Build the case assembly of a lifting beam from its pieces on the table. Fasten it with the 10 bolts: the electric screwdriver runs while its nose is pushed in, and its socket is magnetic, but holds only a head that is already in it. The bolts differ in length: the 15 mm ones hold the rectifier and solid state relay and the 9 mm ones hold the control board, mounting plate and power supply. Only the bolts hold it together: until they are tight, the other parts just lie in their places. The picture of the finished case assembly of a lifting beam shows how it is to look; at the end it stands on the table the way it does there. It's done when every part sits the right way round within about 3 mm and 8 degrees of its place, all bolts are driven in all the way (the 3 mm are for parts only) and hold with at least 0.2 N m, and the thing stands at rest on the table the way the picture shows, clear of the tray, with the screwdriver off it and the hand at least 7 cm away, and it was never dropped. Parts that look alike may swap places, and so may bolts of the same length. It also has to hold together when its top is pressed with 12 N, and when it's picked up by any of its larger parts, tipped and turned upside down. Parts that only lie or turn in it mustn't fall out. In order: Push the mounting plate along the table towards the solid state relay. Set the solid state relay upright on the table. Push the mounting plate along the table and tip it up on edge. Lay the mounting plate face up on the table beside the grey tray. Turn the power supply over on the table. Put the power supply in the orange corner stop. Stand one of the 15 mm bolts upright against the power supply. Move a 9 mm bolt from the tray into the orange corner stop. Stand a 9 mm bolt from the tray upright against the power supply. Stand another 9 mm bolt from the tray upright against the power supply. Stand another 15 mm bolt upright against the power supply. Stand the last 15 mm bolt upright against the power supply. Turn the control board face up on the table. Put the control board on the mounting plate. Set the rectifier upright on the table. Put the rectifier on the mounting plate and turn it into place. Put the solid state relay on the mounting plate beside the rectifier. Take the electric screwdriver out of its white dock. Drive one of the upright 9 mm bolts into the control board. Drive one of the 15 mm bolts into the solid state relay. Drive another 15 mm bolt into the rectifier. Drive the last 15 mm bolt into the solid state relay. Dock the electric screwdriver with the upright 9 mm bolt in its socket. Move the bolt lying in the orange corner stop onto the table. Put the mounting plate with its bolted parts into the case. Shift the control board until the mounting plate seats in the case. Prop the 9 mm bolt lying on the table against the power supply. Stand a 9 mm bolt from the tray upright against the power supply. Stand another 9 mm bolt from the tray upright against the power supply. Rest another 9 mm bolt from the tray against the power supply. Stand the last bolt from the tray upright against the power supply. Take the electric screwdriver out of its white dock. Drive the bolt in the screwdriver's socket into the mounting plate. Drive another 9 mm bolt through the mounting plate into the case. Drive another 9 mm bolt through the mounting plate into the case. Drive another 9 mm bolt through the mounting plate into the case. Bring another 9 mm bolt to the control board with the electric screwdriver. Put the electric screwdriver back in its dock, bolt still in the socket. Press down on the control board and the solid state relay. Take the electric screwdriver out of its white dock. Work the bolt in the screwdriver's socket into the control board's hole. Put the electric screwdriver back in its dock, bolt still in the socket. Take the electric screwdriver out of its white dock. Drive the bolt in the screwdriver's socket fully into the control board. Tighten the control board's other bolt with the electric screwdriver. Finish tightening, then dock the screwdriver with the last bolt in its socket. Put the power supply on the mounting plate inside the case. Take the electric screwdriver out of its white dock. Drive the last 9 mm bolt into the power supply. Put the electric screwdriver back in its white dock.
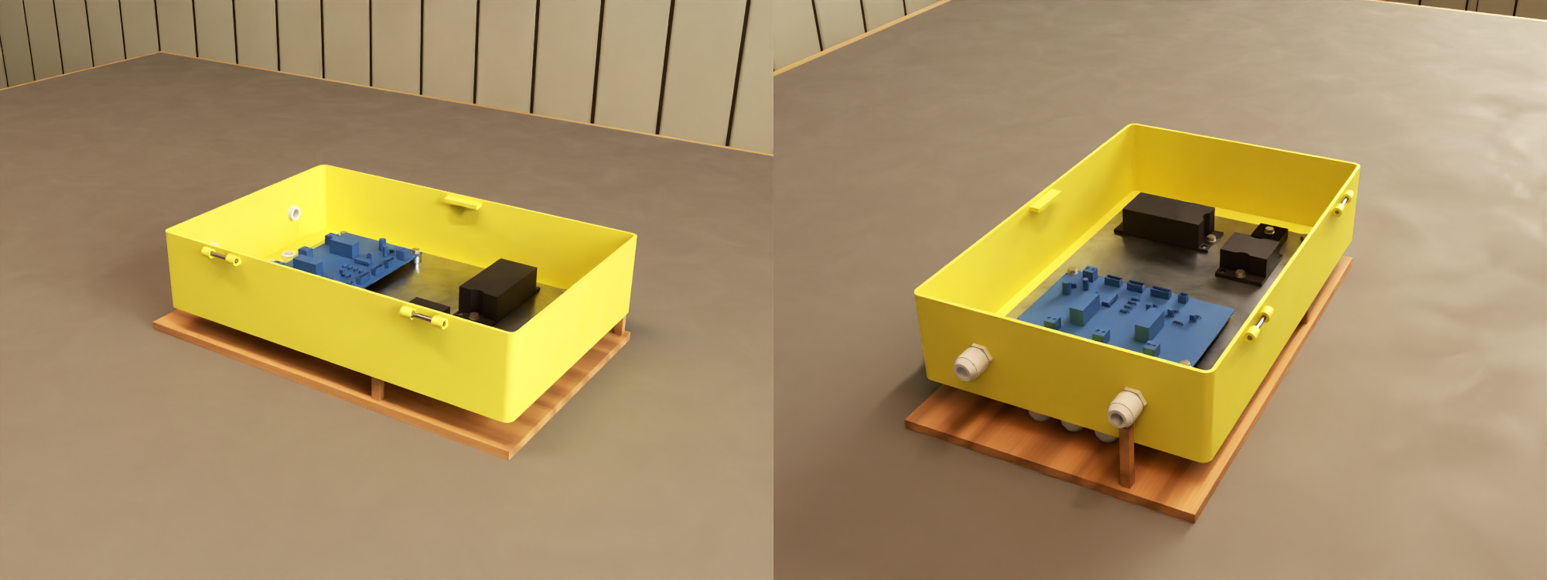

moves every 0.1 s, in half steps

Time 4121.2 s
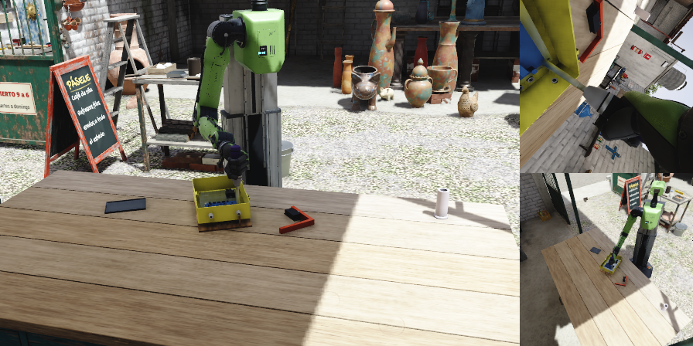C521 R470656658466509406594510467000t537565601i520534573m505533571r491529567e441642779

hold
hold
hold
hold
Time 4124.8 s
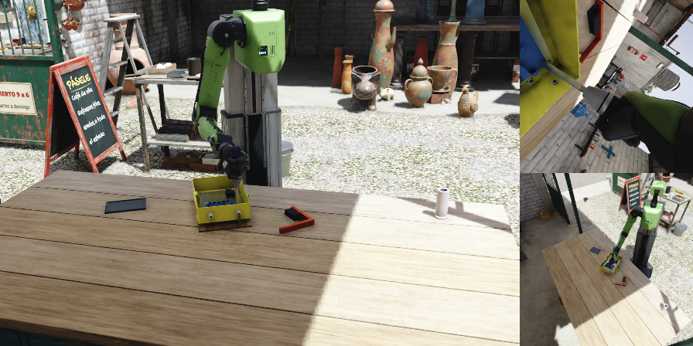C521 R470656659468505405595507469000t536565602i519534573m505533572r491530567e440642781

R491514509494496492500
R491516513494496492500
R489518514494496492500i503511482
R490520516491494491500t498506497
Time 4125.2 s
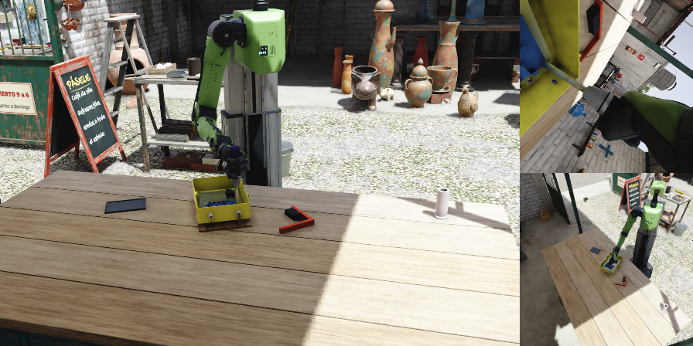C521 R470656660469503405595505469000t536565602i519534573m505533572r491530567e439642781

R489520519491494491500
R488522521491494491500
R486522522489492490500
R485522525489492490500
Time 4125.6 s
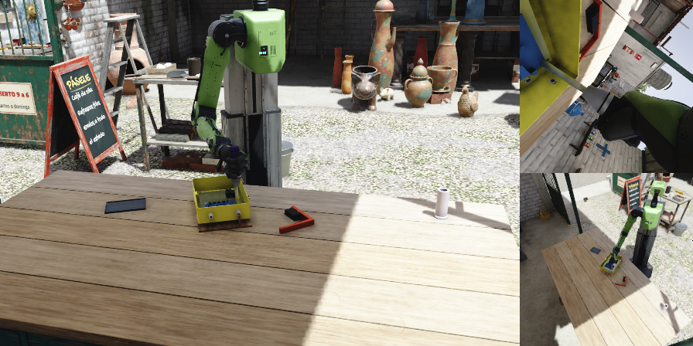C521 R470656660470501404595503470000t536565602i519534573m505533572r491530567e438641782

R485522525489492490500
R484522527486492489500t498507496
R483524530486490489500i504511482
hold
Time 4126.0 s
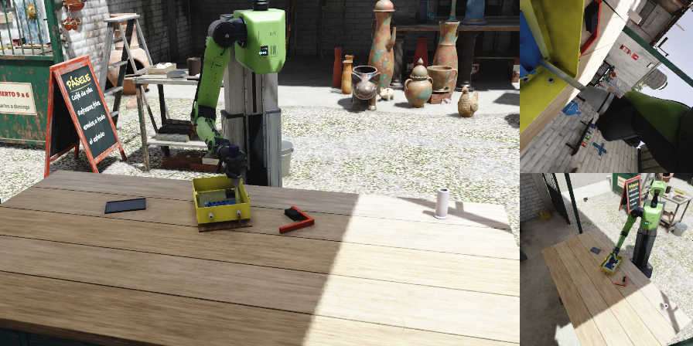C521 R470656660472498404596501472000t536565602i519534573m505534572r491530567e438641782

hold
R482524528
Rt497508495
Rm501511484
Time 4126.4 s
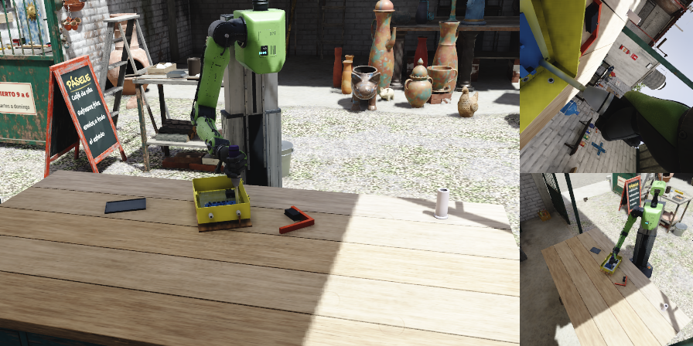C521 R470656661472497404596500472000t537565602i520534573m505534572r491530567e438641783

hold
hold
R481526525
R480526527
